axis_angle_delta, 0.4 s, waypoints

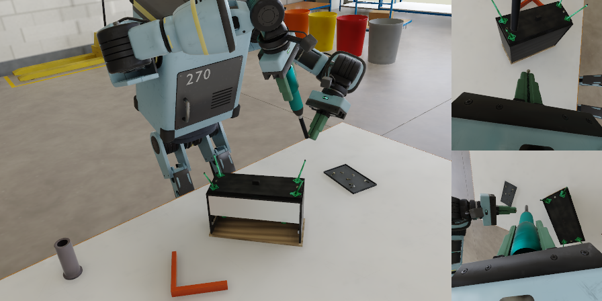R 529 -59 399, -1 38 -93, 41 -84 -35, 36. L 490 71 218, 4 -65 -76, -100 -5 -1, 2. Base. Camera 1143 -685 716, -72 50 -48, 60 80 -7

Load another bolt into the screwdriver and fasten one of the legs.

right position: -2.6 1.7 -2.0; rotation: 1.00 0.03 0.01 13.9; gripper: 0.0
left position: 1.0 3.1 -0.2; rotation: 0.50 0.16 -0.85 3.7; gripper: 0.0
